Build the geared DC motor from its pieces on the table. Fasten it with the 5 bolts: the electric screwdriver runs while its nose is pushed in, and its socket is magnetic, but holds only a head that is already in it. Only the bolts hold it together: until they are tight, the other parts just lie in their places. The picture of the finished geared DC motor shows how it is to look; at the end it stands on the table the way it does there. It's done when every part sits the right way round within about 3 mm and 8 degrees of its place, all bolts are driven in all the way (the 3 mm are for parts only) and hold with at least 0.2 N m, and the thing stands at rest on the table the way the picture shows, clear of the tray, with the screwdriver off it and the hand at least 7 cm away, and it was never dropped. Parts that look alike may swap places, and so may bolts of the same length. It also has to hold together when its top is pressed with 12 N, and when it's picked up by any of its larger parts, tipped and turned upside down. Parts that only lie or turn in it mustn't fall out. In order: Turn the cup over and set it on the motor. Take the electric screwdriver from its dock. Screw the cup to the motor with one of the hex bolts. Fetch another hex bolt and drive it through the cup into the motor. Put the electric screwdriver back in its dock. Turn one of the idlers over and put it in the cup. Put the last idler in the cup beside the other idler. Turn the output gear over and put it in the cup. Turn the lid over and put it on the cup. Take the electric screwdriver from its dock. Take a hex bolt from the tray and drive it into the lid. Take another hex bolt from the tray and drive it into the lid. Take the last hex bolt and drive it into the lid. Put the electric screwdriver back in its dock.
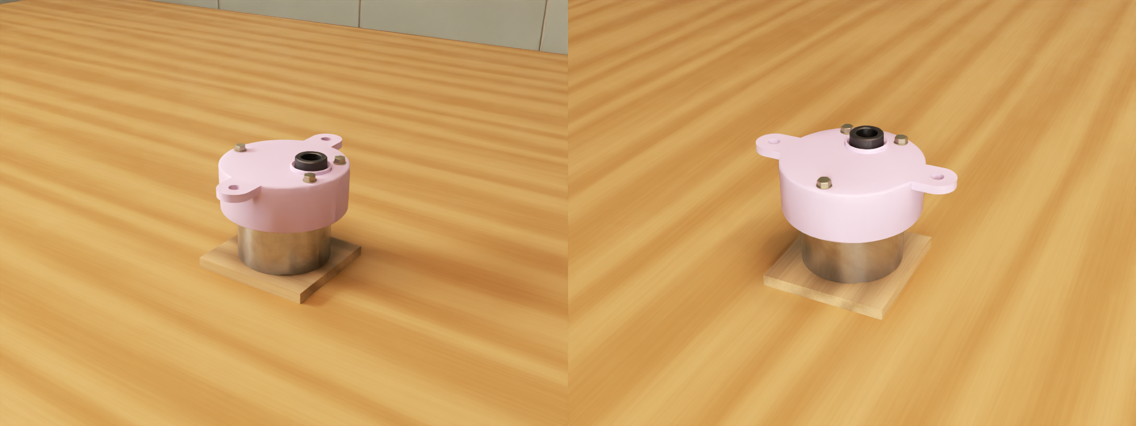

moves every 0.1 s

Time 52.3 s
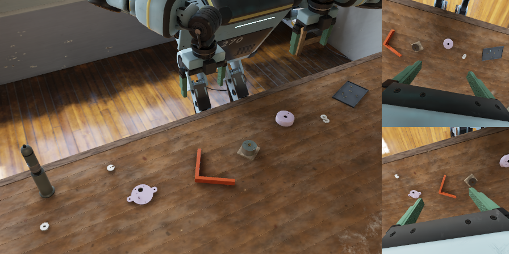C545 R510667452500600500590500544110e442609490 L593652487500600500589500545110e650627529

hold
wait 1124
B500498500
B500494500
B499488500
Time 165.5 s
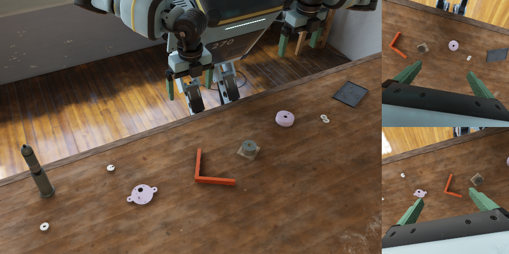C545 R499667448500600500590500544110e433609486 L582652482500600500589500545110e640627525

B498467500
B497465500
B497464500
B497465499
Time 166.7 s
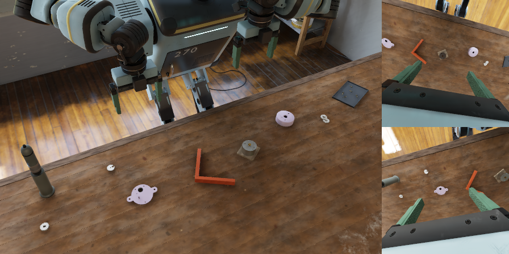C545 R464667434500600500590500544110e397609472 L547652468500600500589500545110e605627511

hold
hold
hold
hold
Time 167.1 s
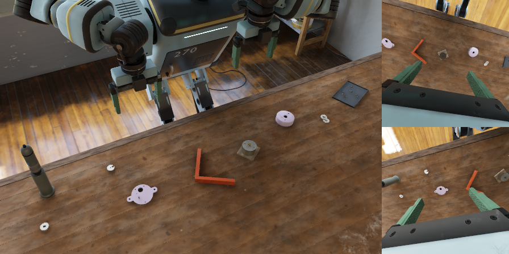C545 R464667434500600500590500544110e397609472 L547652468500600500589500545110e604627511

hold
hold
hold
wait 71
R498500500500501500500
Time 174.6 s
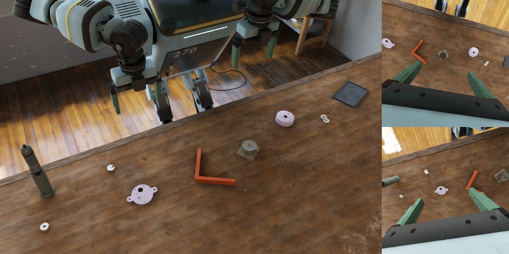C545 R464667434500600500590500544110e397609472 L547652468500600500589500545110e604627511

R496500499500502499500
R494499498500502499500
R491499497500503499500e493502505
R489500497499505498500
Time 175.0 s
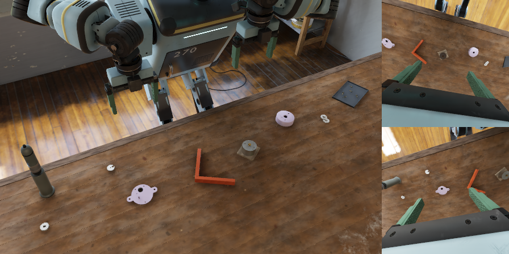C545 R461667434501600500591499541110e394611473 L547652468500600500589500545110e604627511

R487500497499506498500e489506508
R485501497500506498500
R484501497500506497500e486509509
R483502497500507496500
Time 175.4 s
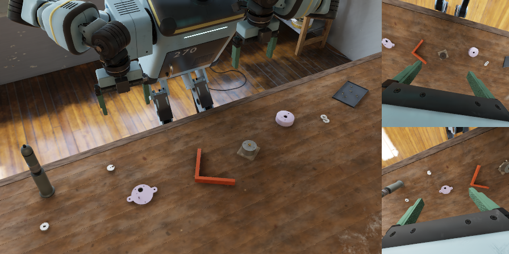C545 R455667432505600499595495532110e389614477 L547652468500600500589500545110e604627511

R482503498501508496500e485512510
R482505498501508496500
R483506498501507495500e485517509
R484509498502507494500
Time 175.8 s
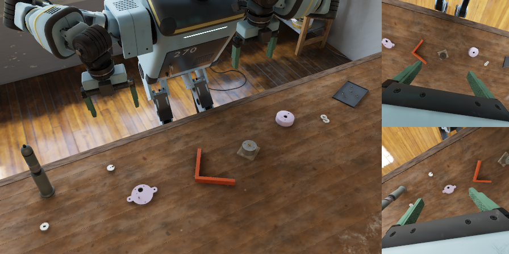C545 R447669431513599500597488521110e381621481 L547652468500600500589500545110e604627511

R486510499502507494500e486521507
R489512500503507494500
R492513500503506494500
R495515500503505494500
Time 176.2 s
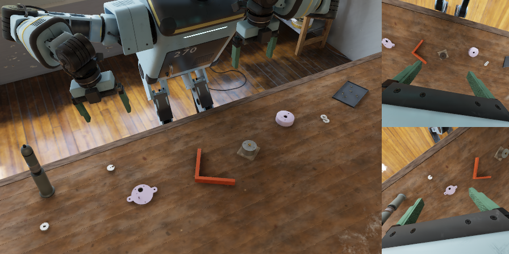C545 R442674431522597502597477510110e375632483 L547652468500600500589500545110e604627511

R499516500504504494500e492528499
R504517500504503493500e494530495
R508517500504502493500e497530493
R512516501504500494500e500529490
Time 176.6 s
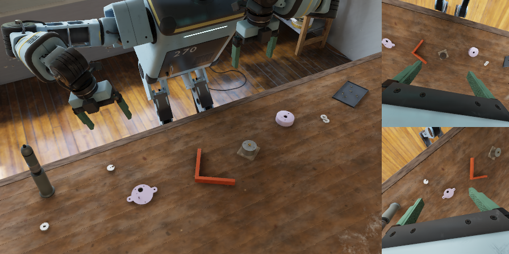C545 R444681431533594506594467504110e373644482 L547652468500600500589500545110e604626511

R516516501504499495500e503530486
R520514500503498496500
R523514502504497496500
R526511502503495497500e512521480
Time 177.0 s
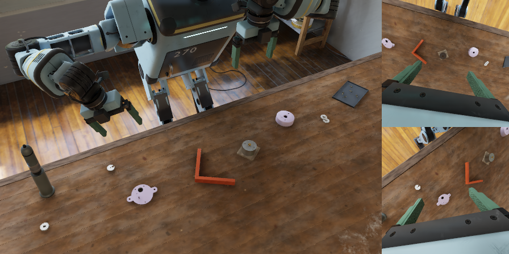C545 R452688431539591513592460505110e375656475 L547652468500600500589500545110e604627511

R528509502502494498500e515518478
R530507502502494499500e517512477
R530506503501494500500e518509476
R530503503500493501500e519505476
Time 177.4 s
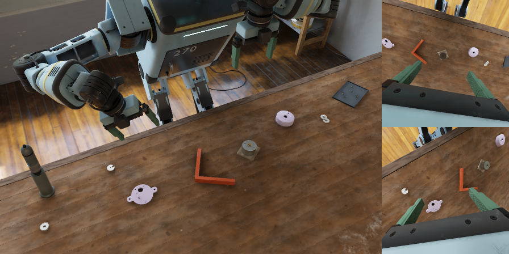C545 R465691432539590519590459512110e383662465 L547653468500600500589500545110e604627511

R529501505499492502500e521502476
R528499504498493503500e522497478
R526500504498493504500e522494479
R524499504497493505500e522490481
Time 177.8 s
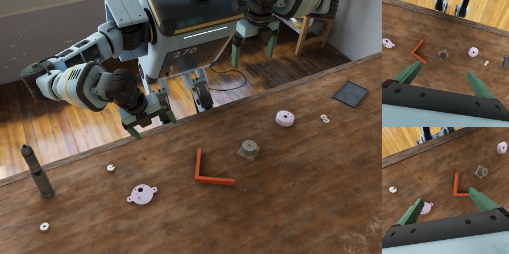C545 R477691434532592521590463523110e392661455 L547652468500600500589500545110e604627511

R522498504496494506500e522489482
R520497504496494506500e521485484
R517498504496494506500e520485486
R514496502495495506500e518483489
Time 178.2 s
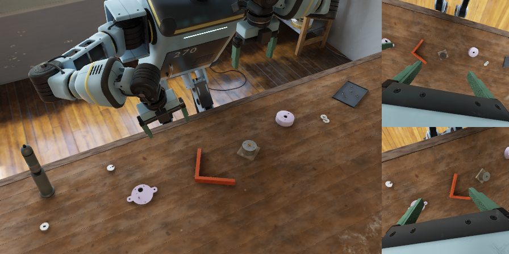C545 R486690436521596518591474533110e402656448 L547652468500600500589500545110e604627511

R512497501494496506500e517483491
R510497501494497506500e516483492
R508497500495497507500e515483493
R506496500495497506500e514484495 Le499503499
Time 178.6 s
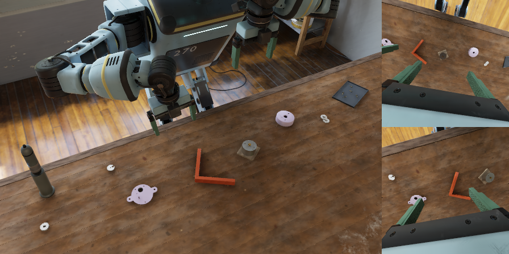C545 R490689437511599511591486540110e409648444 L547653468500600500589500545110e604626511

R505495499495498505500e512484497
R503497500496498505500
R503495499496499504500e509487498
R502497498496499503500
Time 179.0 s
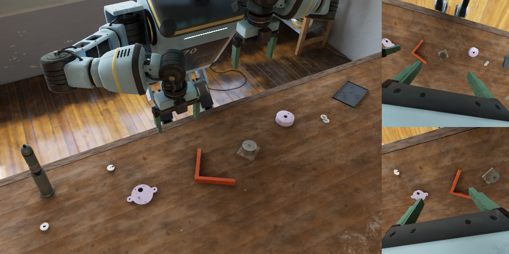C545 R492687436503600504590495543110e414642443 L547652468500600500589500545110e604627511

R502499499497499503500e506490500
R501501499498500503500
hold
R500498500
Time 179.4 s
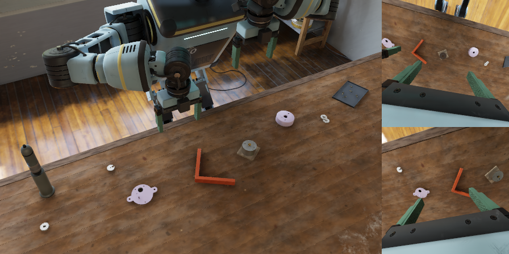C545 R492687436500600500590500544110e416640443 L547652468500600500589500545110e604627511

hold
R500500500
hold
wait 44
L503505502500498500500e506495505
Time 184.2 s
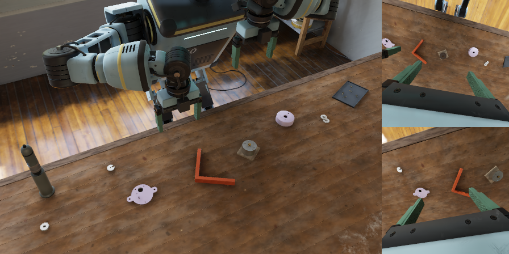C545 R492687436500600501590500544110e416640443 L547653468500600500589500545110e604627511

L507511504500496500493e511492511
L514520507500492500500e518493517
L519529510500489501492e524501520
L523533512500487501500
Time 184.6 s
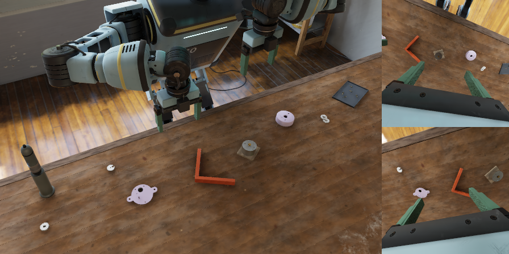C545 R492687436500600501590500544110e416639443 L553663472499600500583500556098e611625517

L525536513500486501495
L525536513500486501500
L524537512500486500497e524517519
L524537512500486500500
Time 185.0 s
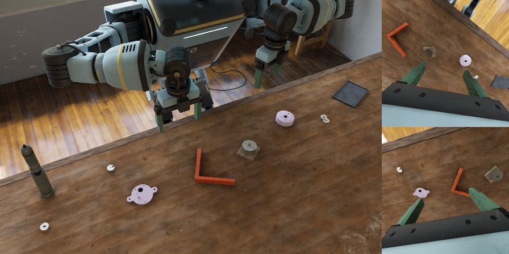C545 R492686436500600500590500544110e416639443 L564679478499600500569501573090e623633525

L524536513500486501500
L524536513500486501500
L524536512500486500497
L524537513500486500507e516517523
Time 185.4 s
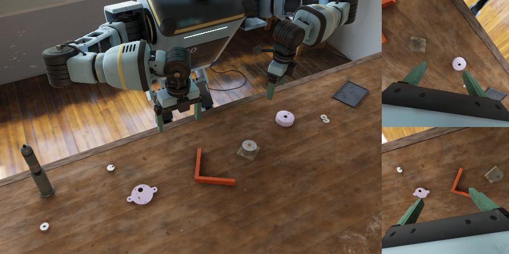C545 R492686436500600501590500544110e416639443 L575695483498600499552502586087e631642535

L524537513500486500500
L524535513500486501500
L524535513500487501500
L524536514501487500500
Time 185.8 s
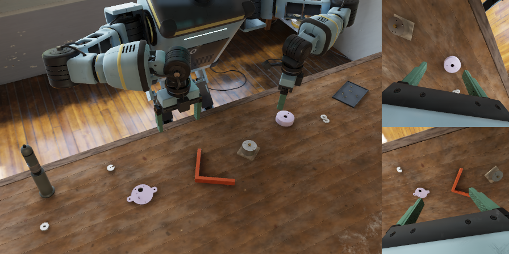C545 R492686436500600500590500544110e416640443 L585711489497600499533502594087e638651546

L523536514501486500500e509515524
L519534511500488500500
L514533507500492500500
L507528504500495500500
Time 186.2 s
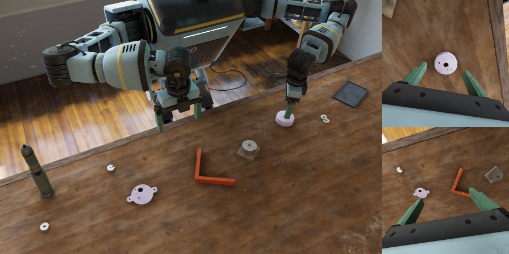C545 R492687436500600501590500544110e416639443 L592726494497600499518501598087e641658554

L503518501
L500510501
L500504500
hold
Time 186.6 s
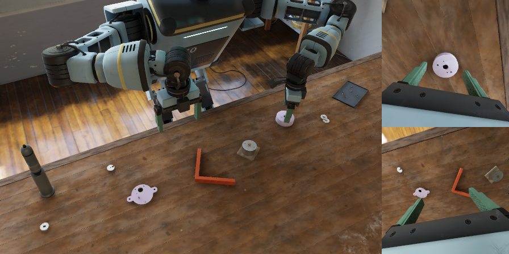C545 R492686436500600501590500544110e416639443 L593730494497600499517502599087e641660554

hold
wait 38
L500500500500500500503
L501505501
L501511501500500499492
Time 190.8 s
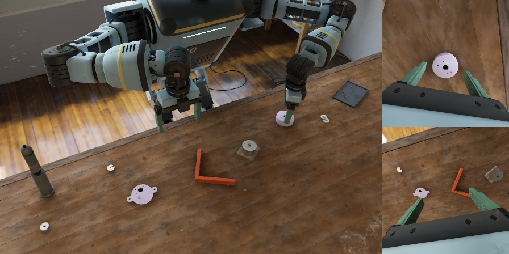C545 R492686436500600501590500544110e416639443 L593731494497600499517502599090e641660554

L501513501
L500512500500500499490
L500511500
L500510500
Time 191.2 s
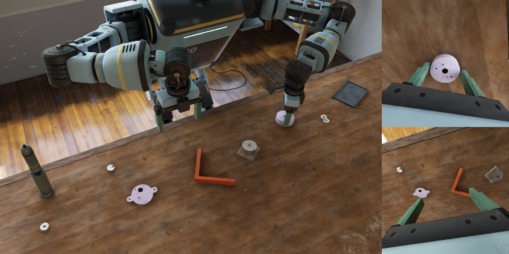C545 R492686436500600501590500544110e416639443 L593736494499600499517501599076e640663554

L500506500
hold
hold
L500500500500500500460
L500500500500500500460
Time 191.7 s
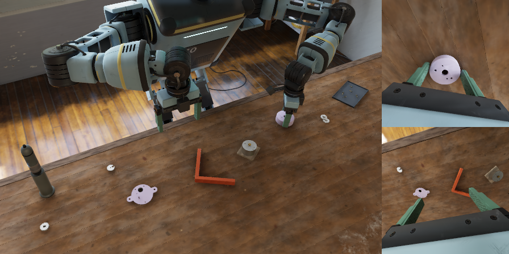C545 R492686436500600501590500544110e416639443 L593737494499600499517501599070e640664553

L500500500500500500460
L500500500500500500490
L500500500500500500490
L500500500500500500490
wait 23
R502501501501499498497 L500496499e500495500
R507502501502498494500 L500488499
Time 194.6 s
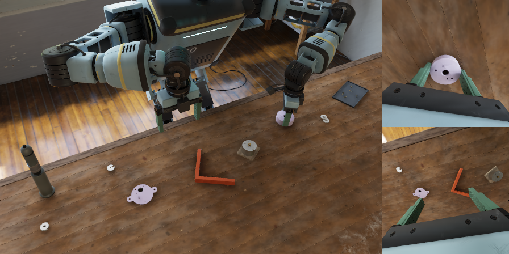C545 R493687436501600501590499544107e416639443 L593737494499600499517501599067e640663553

R512504502504498489496 L497480496498500503500
R516506503506498486500 L491475492496502508500
R518506503506497484495 L486475487493504511500
R518506503506497483500 L484482484491504514500
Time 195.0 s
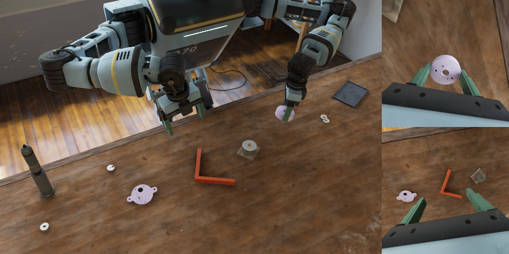C545 R499689437520598509586478547098e412643444 L590727490489599493519509598067e641660556

R518506503507497483496 L482488482491504515500
R518505503507497483500 L481489482491504515500
R518505502506498484497 L481488482490504516500
R517504503506498484500 L482488482490504516500e501504504
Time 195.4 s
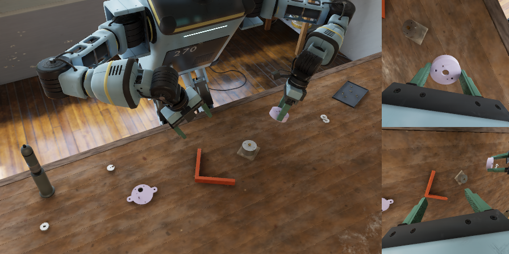C545 R507691438543588520575453546091e409650445 L581721482466592481521527594067e641662558

R517504503507498483497 L482488482490504515500
R517504502506498483500 L482487482490504515500
R517504502506497483500 L482487482489504515500
R517504503506498483500e496515502 L482488482489504515500
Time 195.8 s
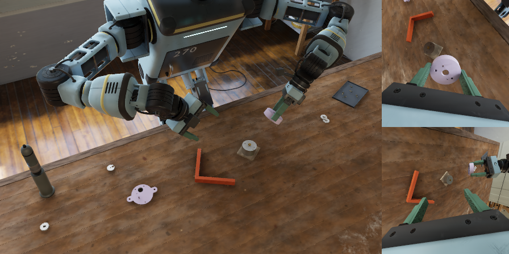C545 R515693440562572530559432543088e407658445 L574716474445578470518546587067e641666558

R516504503506499483497 L482488483489504515500
R515503502505498483500 L482487483489503515500
R516502502505498483500 L483486483489502515500
R516503502505499483500 L483487483489502514500
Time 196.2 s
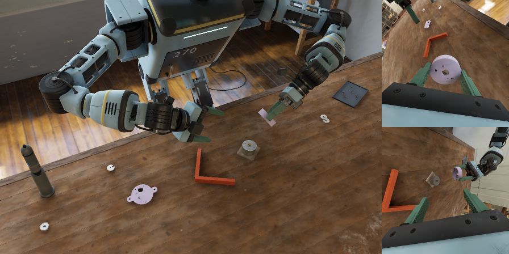C545 R522694441577552537538416538085e406666446 L566710467428558462510563577067e640673557

R516503502505499482500 L483487483488503514500e494519494
R516503502505499482500 L483487483488502514500
R516503502505499483500 L484487483488502515500
R515503502505499483500 L484487484488502515500
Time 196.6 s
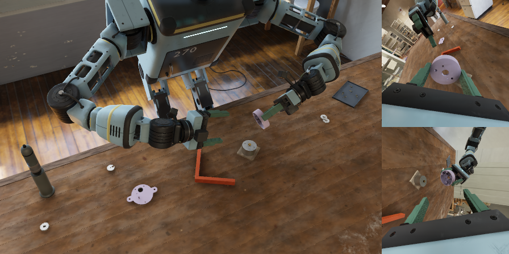C545 R529696442587527542514406531085e409678447 L559704459417534456498577564067e636683554

R516502503505499483500e513540507 L484487484488502514500
R519502505505499484500 L484487484488501514500
R522501507504499487500e522539508 L485487485489501513500
R524500509502500492500 L488489488491501511500
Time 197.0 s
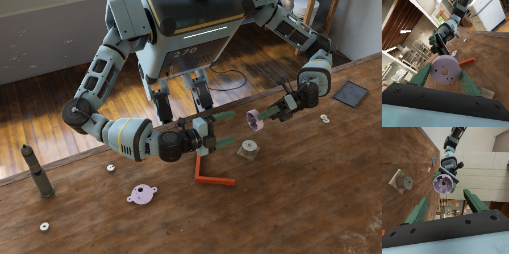C545 R537696444590503544491403525085e416694450 L552699452411509454483585550067e629696549

R522501510501500497500e519521504 L492493492493501508500
R518500509 L496497496
R512500506e511511503
R505499503
